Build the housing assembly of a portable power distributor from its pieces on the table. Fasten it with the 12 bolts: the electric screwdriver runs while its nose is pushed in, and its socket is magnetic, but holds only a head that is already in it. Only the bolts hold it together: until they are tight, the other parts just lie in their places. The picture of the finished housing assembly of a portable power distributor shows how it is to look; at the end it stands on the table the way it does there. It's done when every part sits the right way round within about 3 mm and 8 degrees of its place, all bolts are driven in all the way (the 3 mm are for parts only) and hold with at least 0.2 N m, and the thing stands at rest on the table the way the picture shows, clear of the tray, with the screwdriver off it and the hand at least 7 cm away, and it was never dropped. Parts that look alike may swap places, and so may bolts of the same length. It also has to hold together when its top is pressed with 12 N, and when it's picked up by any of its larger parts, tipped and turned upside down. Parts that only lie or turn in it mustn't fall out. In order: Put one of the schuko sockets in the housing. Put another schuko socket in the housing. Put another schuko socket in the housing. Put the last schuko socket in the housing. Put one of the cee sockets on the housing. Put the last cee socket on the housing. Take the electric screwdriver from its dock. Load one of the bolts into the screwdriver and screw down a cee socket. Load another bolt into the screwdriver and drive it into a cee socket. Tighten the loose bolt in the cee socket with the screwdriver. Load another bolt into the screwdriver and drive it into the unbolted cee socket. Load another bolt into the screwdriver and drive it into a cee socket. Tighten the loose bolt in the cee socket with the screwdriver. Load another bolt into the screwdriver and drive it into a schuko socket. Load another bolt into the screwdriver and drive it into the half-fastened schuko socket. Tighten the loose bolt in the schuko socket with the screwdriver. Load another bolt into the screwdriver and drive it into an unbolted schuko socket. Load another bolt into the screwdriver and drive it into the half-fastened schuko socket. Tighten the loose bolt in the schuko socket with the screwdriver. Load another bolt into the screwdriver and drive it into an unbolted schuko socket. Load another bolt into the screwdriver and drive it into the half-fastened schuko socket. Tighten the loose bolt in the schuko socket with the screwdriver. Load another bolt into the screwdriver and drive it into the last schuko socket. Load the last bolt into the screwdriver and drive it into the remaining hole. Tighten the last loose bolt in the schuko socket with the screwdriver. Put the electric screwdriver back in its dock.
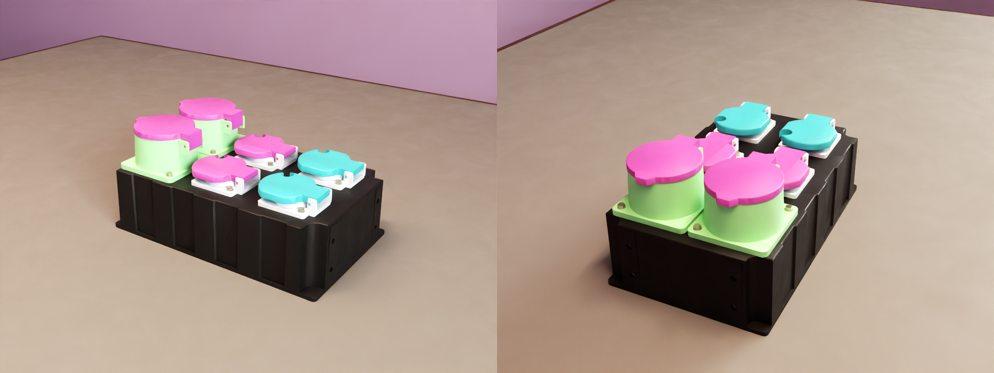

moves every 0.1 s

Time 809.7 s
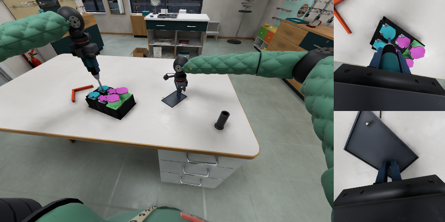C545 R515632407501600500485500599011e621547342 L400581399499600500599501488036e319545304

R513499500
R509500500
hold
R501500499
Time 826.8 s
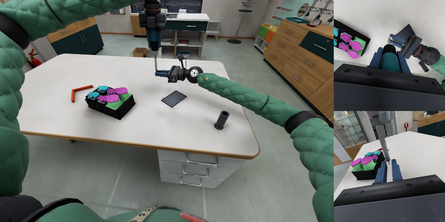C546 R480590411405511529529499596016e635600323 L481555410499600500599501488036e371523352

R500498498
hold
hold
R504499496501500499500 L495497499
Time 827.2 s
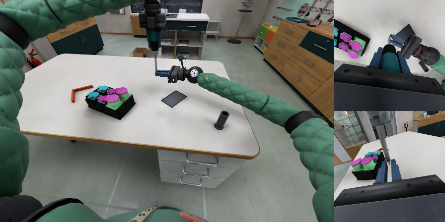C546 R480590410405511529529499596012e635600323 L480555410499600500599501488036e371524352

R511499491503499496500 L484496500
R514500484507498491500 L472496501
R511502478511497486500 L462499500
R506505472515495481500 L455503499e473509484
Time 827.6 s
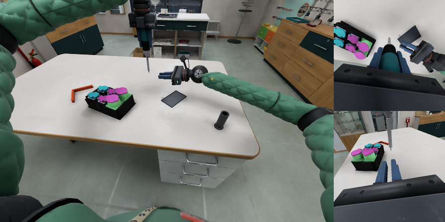C546 R485591403406522528524483596012e641592320 L467555411500600500599501488036e363526348

R501507468517493478500e511459505 L452505499
R498509466518492477500 L453505499
R498508466518491477500 L453505499
R499509465517489476500 L452506498
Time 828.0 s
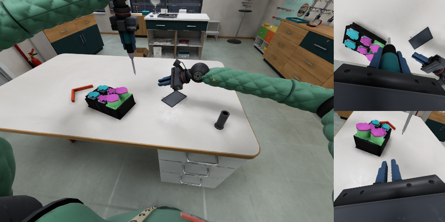C546 R484594392413542526506457590012e646574322 L449558411500600500599500488036e349529339

R499509466516487476500 L452506498e475510480
R500512468515485477500 L452505498
R501515473514484478500 L454504499
R502521478513483478500 L453505499
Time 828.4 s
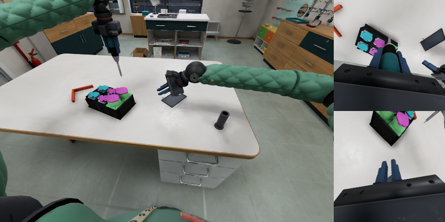C545 R485601378428566521466440573012e644563326 L426562411500600500599500488036e337534328

R502527483513482478500 L452506499e481509479
R503528491511481479500e480484516 L454506499
R505526498510480479500 L454505499e484508481
R506520507509480480500e475481519 L458505498
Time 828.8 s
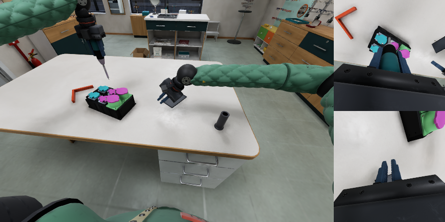C545 R486614375446583515430446547012e638555332 L406566411500600500599500488036e328536317

R507519517508479480500 L462510498e489514486
R508508525507478480500 L474507499
R510509527505477480500 L485513499
R509504531504476481500e465482520 L494509499
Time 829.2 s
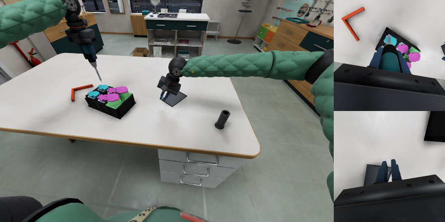C546 R490618386468594509407467515012e627547339 L396571411500600500599500488036e323540310

R509506530502476482500 L499507498
R509507527501476482500 L501502498
R508511523500476483500 L501500499
R506513516499479486500
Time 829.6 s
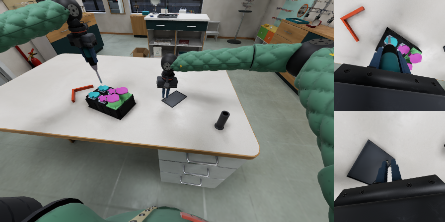C546 R493623398491600502402491481012e613542346 L395574411499600500599501488036e323541310

R505515509499483489500
R504514503499489493500
R502509500500495496500
R502505499
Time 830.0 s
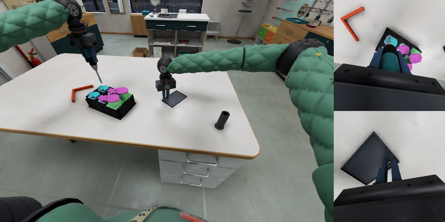C546 R494629399500600500406500467012e607543348 L396574411499600500599501488036e323541309

hold
hold
hold
R500499499
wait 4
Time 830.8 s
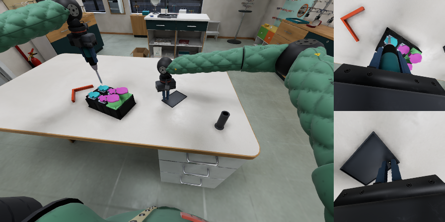C546 R494630399500600500405500467012e606543349 L395574411499600500599501488036e323541310

hold
hold
hold
hold
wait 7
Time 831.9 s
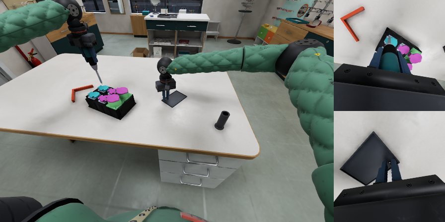C546 R494630399500600500405500467012e606543349 L395574411499600500599501488036e323541310

hold
hold
hold
hold
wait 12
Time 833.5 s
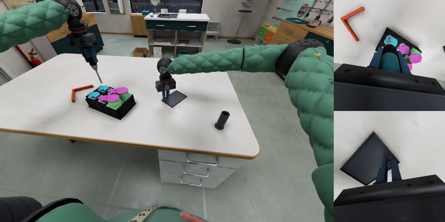C546 R494630399500600500405500467012e606543349 L395574411499600500599501488036e323541310

hold
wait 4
L501501499
L502505499
L502507499
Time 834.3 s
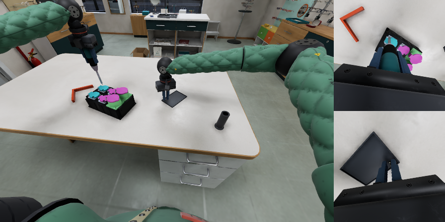C546 R494630399500600500405500467012e606543349 L396576411499600500599501488036e323541310

L501506499
L500504499
L501502499
L501500499
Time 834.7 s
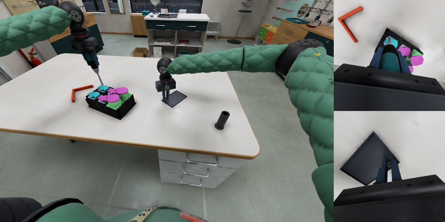C546 R494630399500600500405500467012e606543349 L396579411499600500599501488036e323542309

hold
hold
L501497498
hold
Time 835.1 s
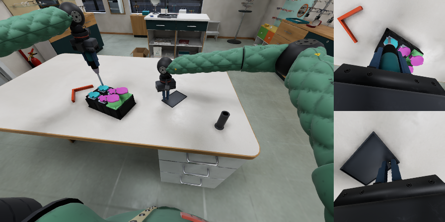C546 R494630399500600500405500467012e606543349 L396579411499600500599501488036e322543309

hold
L501497499
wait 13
L501498499
L501499499
L501501499
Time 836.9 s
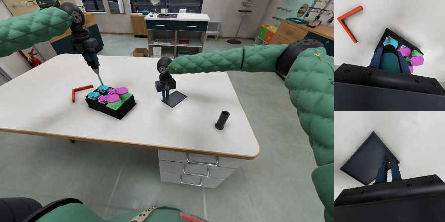C546 R494630399500600500405500467012e606543349 L396580411499600500599501488036e322543309

L501502499
L501502499
L501503499
L501504499
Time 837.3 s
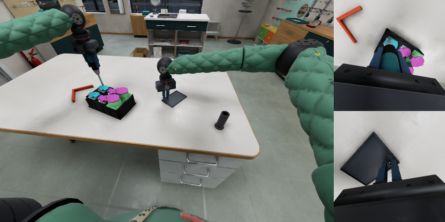C546 R494629399500600500405500467012e606543349 L396581411499600500599501488036e322543310

L501502500
hold
hold
L500501498
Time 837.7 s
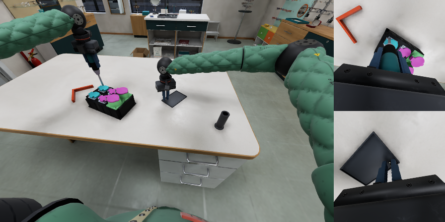C545 R494630400500600500405500467012e606543349 L396581412499600500599501488036e323543310

hold
L501501498
hold
L502501499
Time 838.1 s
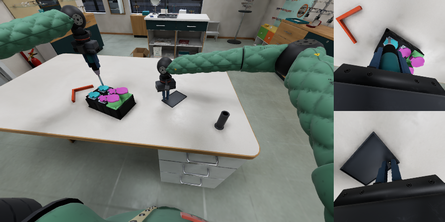C545 R494630400500600500405500467012e606543349 L396581411499600500599501488036e322543310

hold
L501501500
hold
L500499499
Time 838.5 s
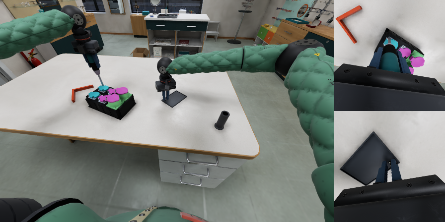C545 R494630400500600500405500467012e606543349 L396581412499600500599501488036e323543310

L501498498
L501498498
hold
hold
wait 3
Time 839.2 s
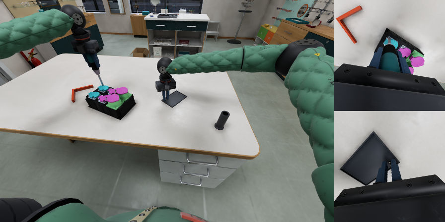C546 R494630399500600500405500467012e606543349 L396581411499600500599501488036e322543310

hold
hold
hold
hold
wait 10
